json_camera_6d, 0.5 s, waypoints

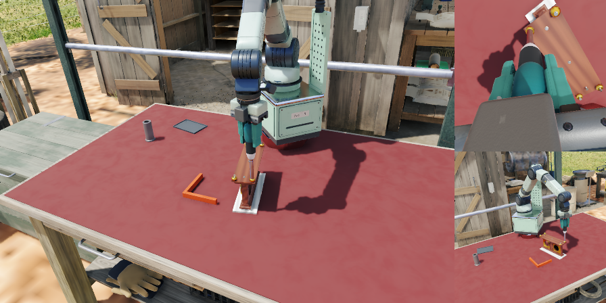R 67 -33 1025, 7 86 50, -78 -26 57, 34. Camera 760, -7 -86 -50
{"arm": {"position": [0.067, -0.033, 1.025], "rotation": [-0.626, 0.429, -0.651, -0.776, -0.263, 0.573], "gripper": 0.034}}

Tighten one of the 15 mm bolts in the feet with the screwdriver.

{"arm": {"position": [0.065, -0.067, 1.007], "rotation": [-0.627, 0.430, -0.650, -0.776, -0.267, 0.572], "gripper": 0.024}}
